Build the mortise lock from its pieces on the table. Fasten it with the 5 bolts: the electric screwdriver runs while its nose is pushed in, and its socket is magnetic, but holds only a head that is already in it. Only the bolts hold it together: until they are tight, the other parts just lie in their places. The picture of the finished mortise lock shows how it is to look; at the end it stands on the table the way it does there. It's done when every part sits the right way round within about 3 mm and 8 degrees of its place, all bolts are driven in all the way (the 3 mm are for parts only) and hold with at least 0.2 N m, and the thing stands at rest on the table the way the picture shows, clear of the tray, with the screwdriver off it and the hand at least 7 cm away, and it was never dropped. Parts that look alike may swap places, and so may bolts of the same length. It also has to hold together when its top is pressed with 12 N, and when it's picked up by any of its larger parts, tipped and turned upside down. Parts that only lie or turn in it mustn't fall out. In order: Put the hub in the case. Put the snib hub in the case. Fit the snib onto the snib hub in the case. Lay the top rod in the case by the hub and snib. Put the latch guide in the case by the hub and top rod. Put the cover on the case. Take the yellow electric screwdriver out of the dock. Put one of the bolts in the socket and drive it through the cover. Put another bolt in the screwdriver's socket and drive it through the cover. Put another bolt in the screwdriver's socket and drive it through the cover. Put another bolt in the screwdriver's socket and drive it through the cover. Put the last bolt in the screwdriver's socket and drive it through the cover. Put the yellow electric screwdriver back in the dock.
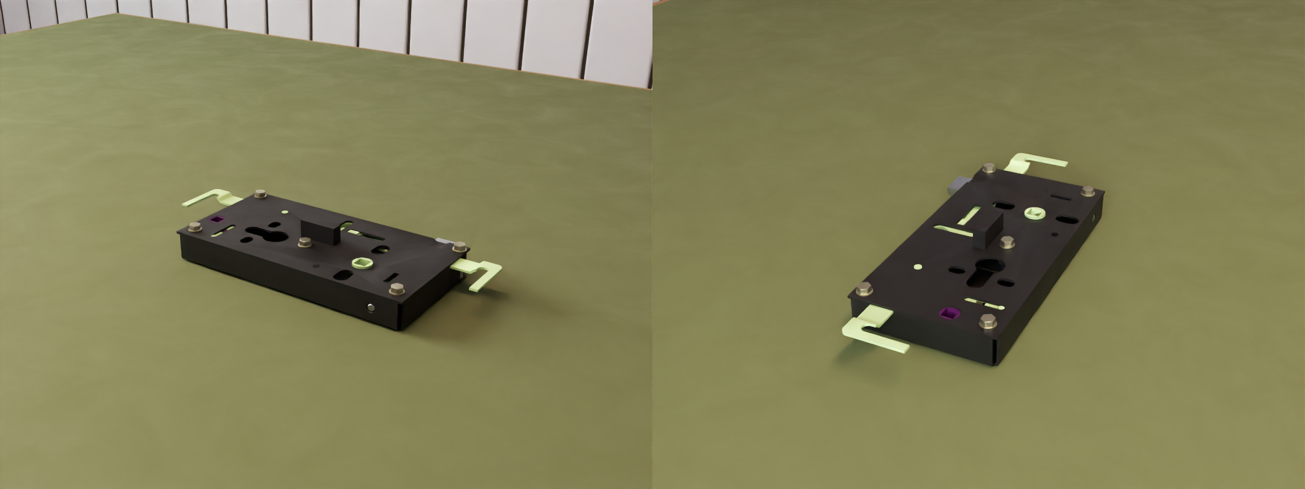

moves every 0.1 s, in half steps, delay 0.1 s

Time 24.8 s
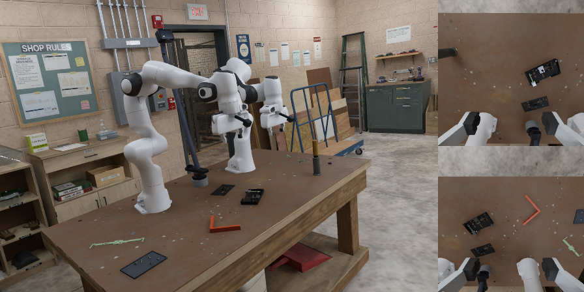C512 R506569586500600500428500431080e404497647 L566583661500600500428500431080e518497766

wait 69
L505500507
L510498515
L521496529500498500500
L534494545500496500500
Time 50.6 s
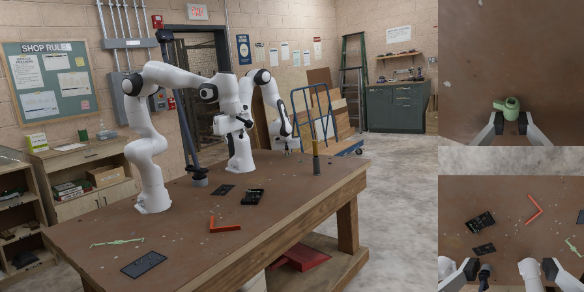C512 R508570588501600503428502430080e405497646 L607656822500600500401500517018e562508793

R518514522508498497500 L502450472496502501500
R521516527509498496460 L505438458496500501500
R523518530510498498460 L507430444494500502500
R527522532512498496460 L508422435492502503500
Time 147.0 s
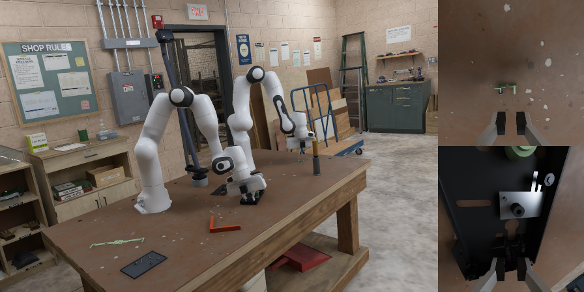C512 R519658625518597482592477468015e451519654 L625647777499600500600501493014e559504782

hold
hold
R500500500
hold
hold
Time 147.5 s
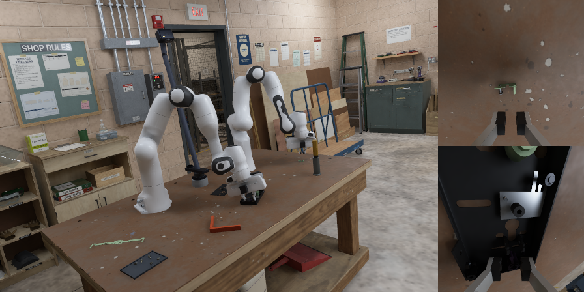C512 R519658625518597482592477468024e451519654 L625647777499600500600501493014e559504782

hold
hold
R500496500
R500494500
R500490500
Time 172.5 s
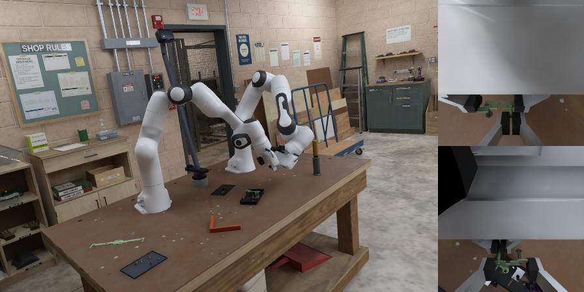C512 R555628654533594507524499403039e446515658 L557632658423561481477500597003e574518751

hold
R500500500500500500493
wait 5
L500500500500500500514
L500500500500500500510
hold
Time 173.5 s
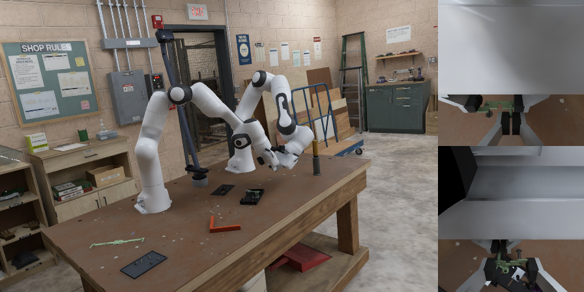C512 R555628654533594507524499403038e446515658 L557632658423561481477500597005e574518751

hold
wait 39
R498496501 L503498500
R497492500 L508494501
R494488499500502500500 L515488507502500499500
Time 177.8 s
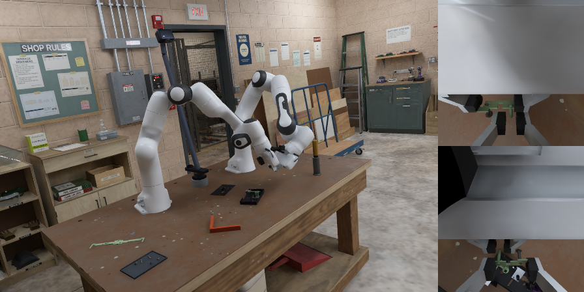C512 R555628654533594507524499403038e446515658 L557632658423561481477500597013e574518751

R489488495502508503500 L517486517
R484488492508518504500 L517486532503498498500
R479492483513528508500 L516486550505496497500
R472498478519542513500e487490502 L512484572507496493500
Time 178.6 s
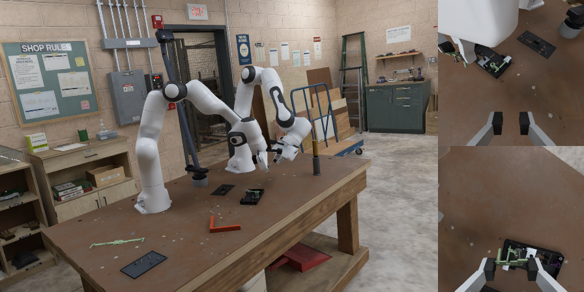C512 R545627647524596512470519407038e441511658 L563626683430569482470494595029e552502761

R459522470522570524500 L518492605512492489500
R461522469520570525500 L525494605514492488500
R459524470518570526500 L529496604512492486500
R459526470517570527500 L536496604512492486500
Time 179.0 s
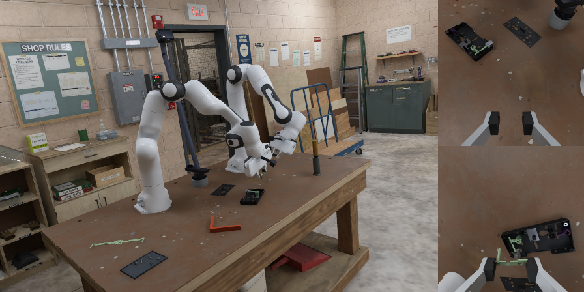C512 R537631642516597517429523434038e440511657 L567625702436575484464490593029e535498761

R459528470515570528500 L541496603514490485500
R461528469514570527500 L546500600514490485500e458502493
R461530469512568528500e512510504 L551502596514490485500
R462532470511564529500 L556504593512490486500
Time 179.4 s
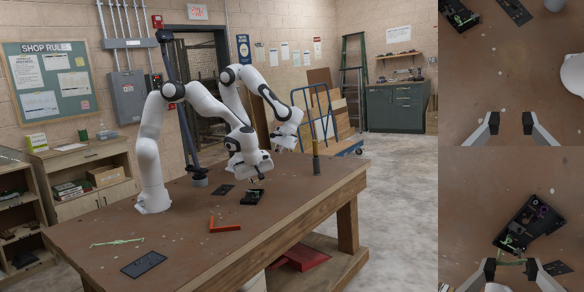C512 R528638634506597523401509490038e443512656 L576624727447584486455486588029e521498760

R466534475507558527500 L560506590511488485500
R473534480505546521500 L567508585513488484500
R481534487503532515500 L574510580513490484500
R489530491501518509500 L577510575511488485500
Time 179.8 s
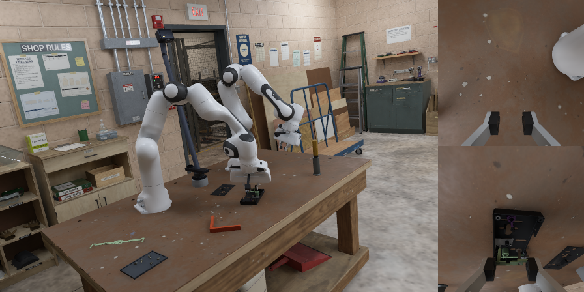C512 R521645629499596528405490529038e447516656 L589626745457590489446484582029e526497762

R495526496501508504500 L581512573510488483500
R499518498 L586514567510488483500
R500510500 L590516559510488483500
L594516551508488484500
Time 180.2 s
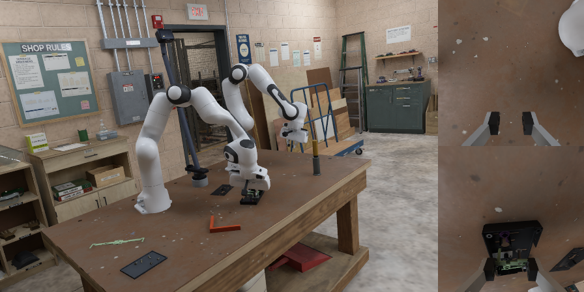C512 R520650629497596528407487535038e449518656 L604628759467594491438485577029e535497767

R500502500 L597516547508488484500
R500500500500502500500 L600518545508488484500
L602522541506490484500e569526559
L601524536506490484500
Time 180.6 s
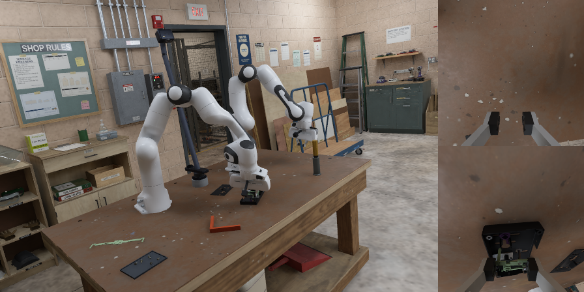C512 R520650629497596528407487535038e449518656 L624631769477597495430487570029e550500778

L602524531506488484500
L604522527506488484500
L605524524504490485500
L604526520504490485500
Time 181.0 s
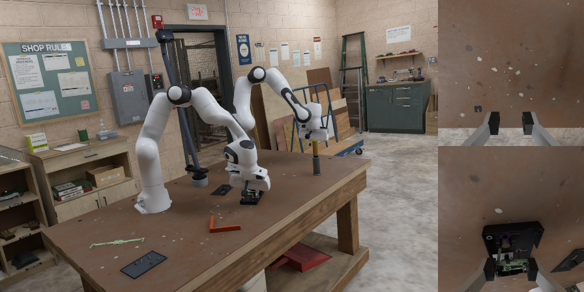C512 R520650629498596528407487536038e449518656 L648636777489599498422493562029e567510790

L598530514502490486500
L583534510504492488500
L562536508503494490500
L538532505
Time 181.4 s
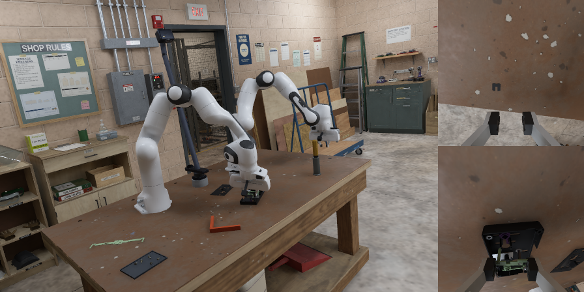C512 R520650629498596528407487536038e449518656 L667642781497600500418497557029e579519793

L522526504501498494500
L512520499
L503514498
hold
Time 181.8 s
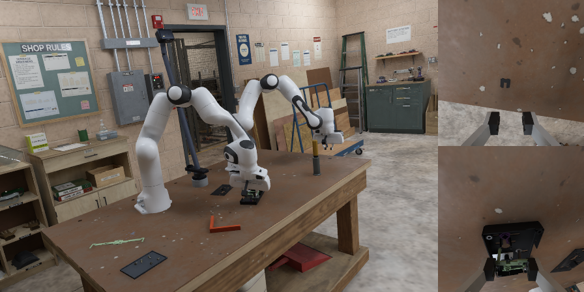C512 R520650629498596528407487536038e449518656 L671647781499600500417499556029e582522793

hold
L499502498
hold
hold
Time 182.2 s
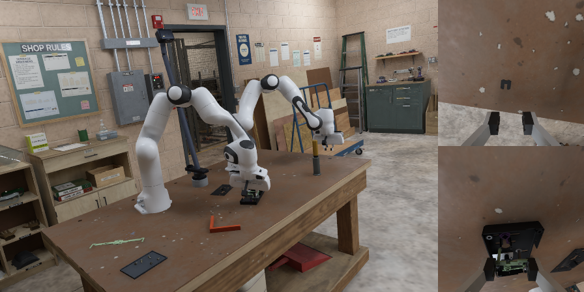C512 R520650629498596528407487536038e449518656 L671648781500600500417499556029e582523793

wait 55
R500502500
R500508500
R500514500
R500518500
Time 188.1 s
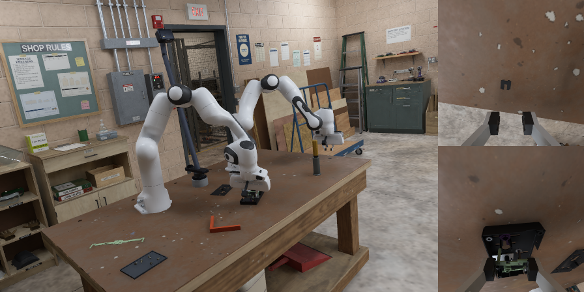C512 R520652628498596528407487536038e450519656 L671648781500600500417499556029e582523793

R500516500
R500512500502500499500
R500508500
R500506500
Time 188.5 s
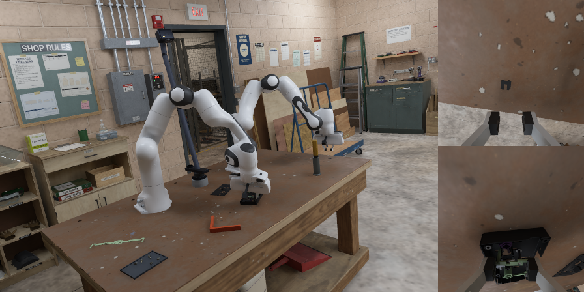C512 R520654629498596529407487536038e452520656 L671648781500600500417499556029e582523793

R500506500
hold
R499504498
R500504500
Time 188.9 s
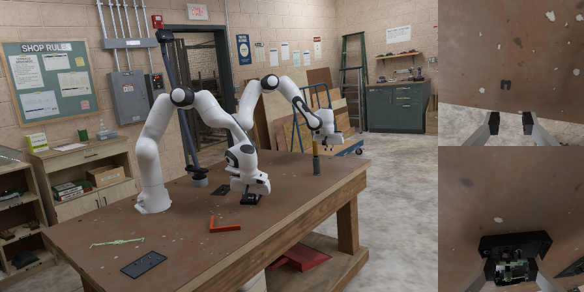C512 R520655628498596529407487536038e452521656 L671648781500600500417499556029e582523793

R500506500
R500504500
R500504500
R501502502
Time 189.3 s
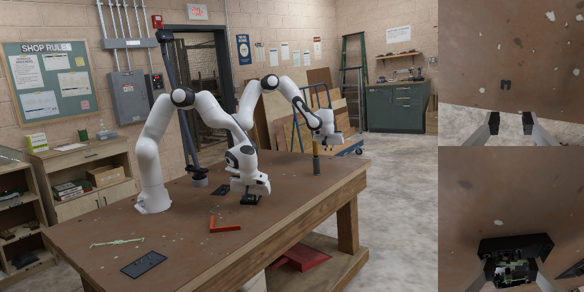C512 R520656628498596529407487536038e453521656 L671648781500600500417499556029e582523793

hold
R502500503
hold
R500502503
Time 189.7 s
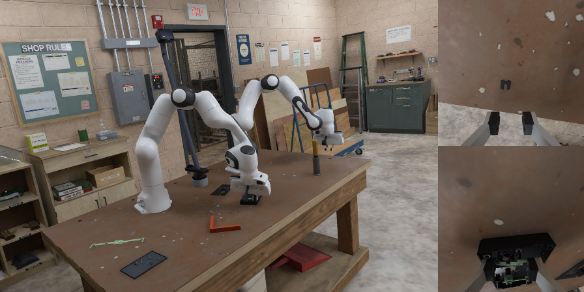C512 R520657629498596529407487536038e453522656 L671648781499600500417499556029e582523793

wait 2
R499502498
hold
R498502497
R499504498
hold
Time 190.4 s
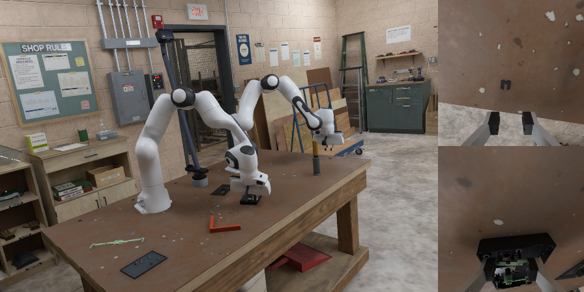C512 R520657629498596529407487535038e453522656 L671648781500600500417499556029e582523793

hold
R501502502
R500502503
R498502504
R495502503
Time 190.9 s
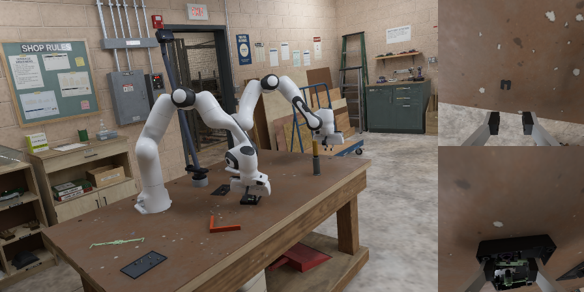C512 R520657629498596529407488536038e453522656 L671648781500600500417499556029e582523793

R495502503
R495502503
R497502502499500498500
R497502502498500494500
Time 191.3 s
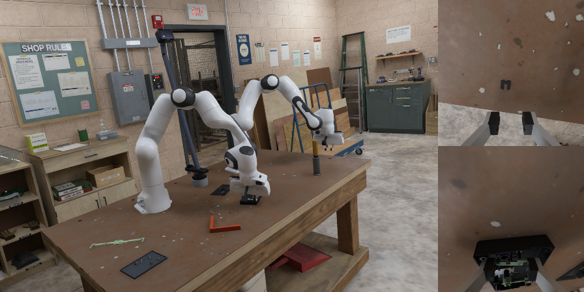C512 R519657629499596529407488536038e453522656 L671648781499600500417499556029e582523793

R498502501497498492500
R498502501497498492500
R500502500498500494500
hold
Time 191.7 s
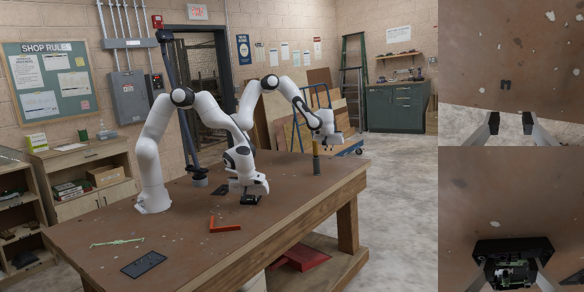C512 R519657629504596526407494535038e452521656 L671648781499600500417499556029e582523793

R500500500
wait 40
R503500500
hold
R503500500499500498514
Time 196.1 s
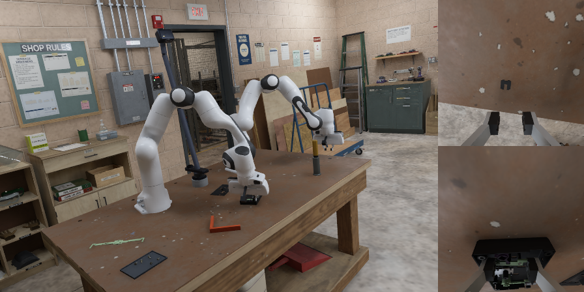C512 R519657629505596526407495536038e452521656 L671648781499600500417499556029e582523793

R502500499499500498508
hold
hold
R500500500
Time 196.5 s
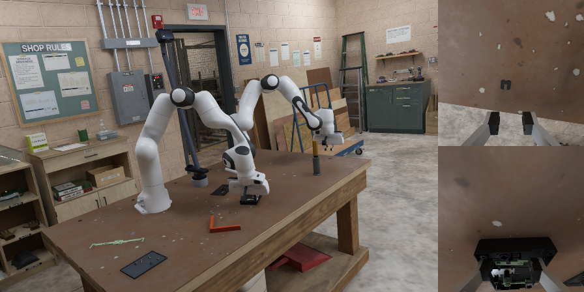C512 R519657629505596526407496536046e452521656 L671648781500600500417499556029e582523793

hold
hold
hold
R500498500
R500494500
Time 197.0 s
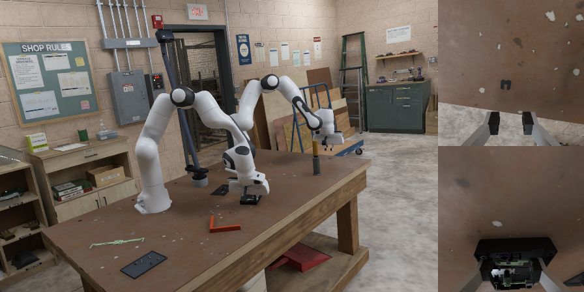C512 R519657629505596526407496536046e452521656 L671648781500600500417499556029e582523793

R500490500
R498484501500500503500
R492480503
R480484507500500510500
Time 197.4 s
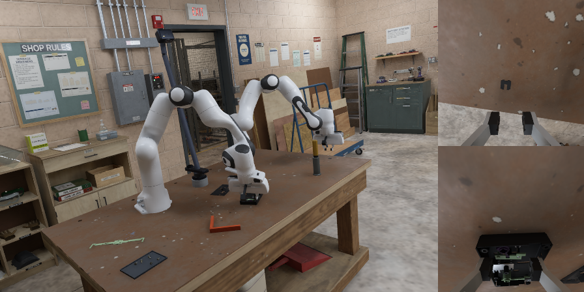C512 R519654629504597526407495536046e450518656 L671648781499600500417499556029e582523793

R467494509497498517500
R462498512496498522500e491494521
R460496513496498522500
R459498512498498521500
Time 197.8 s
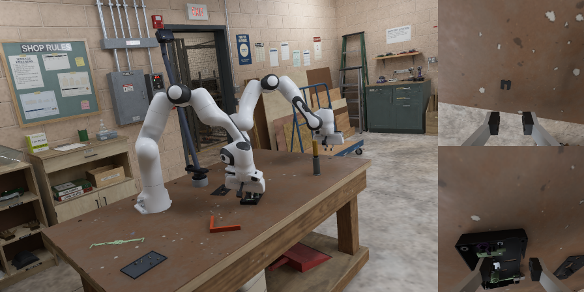C512 R511653632490597524408482535046e448517660 L671648781499600500417499556029e582523793

R464500511498498518500
R474504508498498511500
R486506505
R494508502500500503500
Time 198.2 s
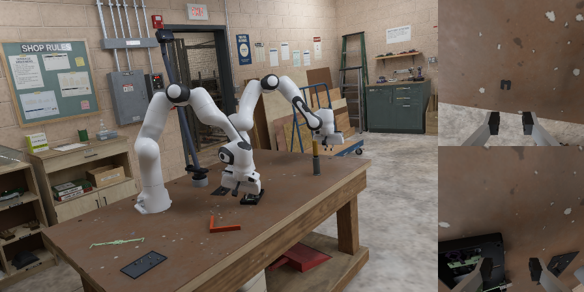C512 R505654633482596522410475535046e447516661 L671648781499600500417499556029e582523793

R501508502
R506506498
R509502496
R509500496
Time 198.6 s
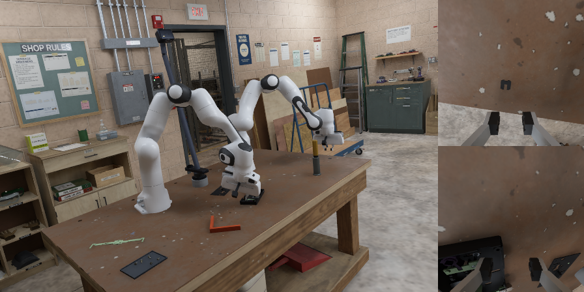C512 R506655633481596522410474535046e448517661 L671648781500600500417499556029e582523793

R510500498
R509500496
R509500496
R509500496
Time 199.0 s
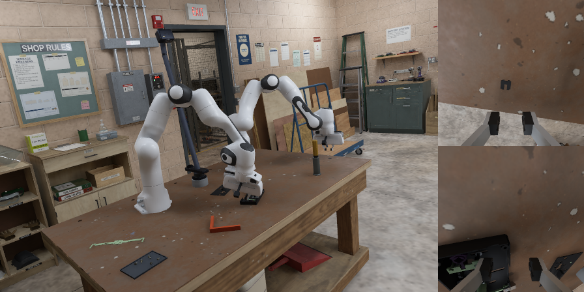C512 R508655632481596522410474535046e449518661 L671648781500600500417499556029e582523793

R508500497
R506500498
R506500498
hold
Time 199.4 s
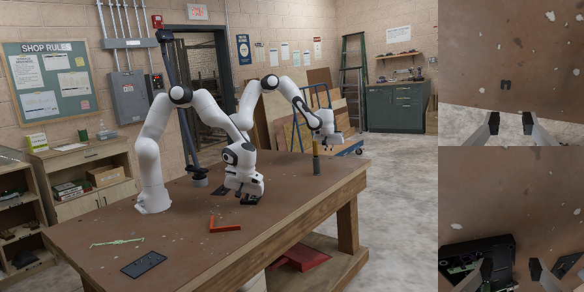C512 R510655632481596522410474535046e450519661 L671648781500600500417499556029e582523793

hold
hold
R500498500
R498494501
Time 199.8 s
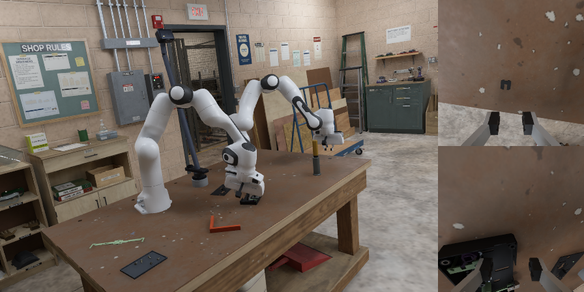C512 R510655632481596522410474535046e450519661 L671648781499600500417499556029e582523793

R495490503
R495484503
R496484501
R499488498
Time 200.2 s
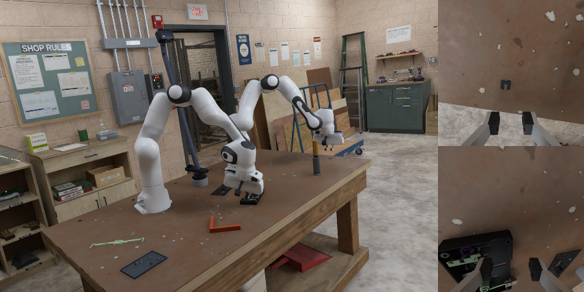C512 R509652632481596522410474535046e448517660 L671648781499600500417499556029e582523793

R500496500
hold
hold
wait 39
R500496500
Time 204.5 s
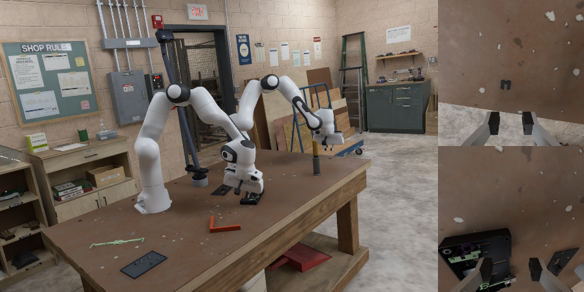C512 R509651632481596522410474535046e447516660 L671648781499600500417499556029e582523793

R500492500
R500486500
R497480500
R493472493500496497500
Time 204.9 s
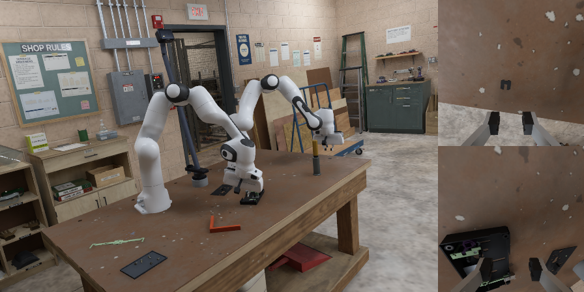C512 R509648632481596522410474535046e445515660 L671648781499600500417499556029e582523793

R482468485500492497500
R468468471502488496500
R455468461501482494500
R440470447501476492500
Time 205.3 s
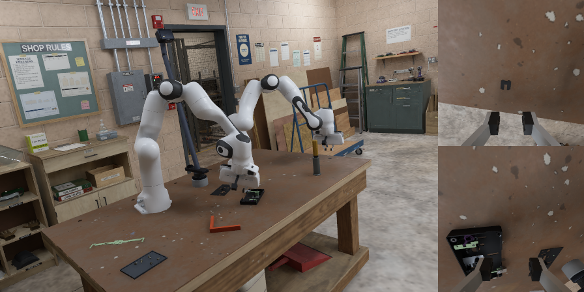C512 R502642626483596521406477526046e437509656 L671648781499600500417499556029e582523793

R430474442501470492497
R422476435501466492507
R421476436501466492500
R419478437501466492500
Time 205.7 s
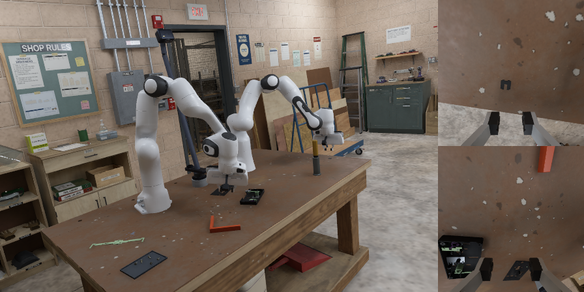C512 R489637615485597519402483505043e428503649 L671648781499600500417499556029e582523793

R416480439500466493500
R414482440500466493500
R414484443499466491500
R412486444499466491500e404494465
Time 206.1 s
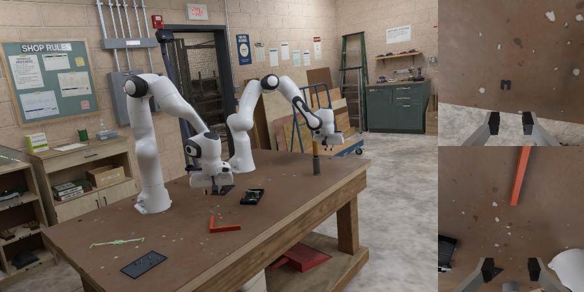C512 R471633602487598516403490479043e411499640 L671648781499600500417499556029e582523793

R409488444500466493500
R407488448500464493500
R406488449500464493500
R405492452498464494500e406512502
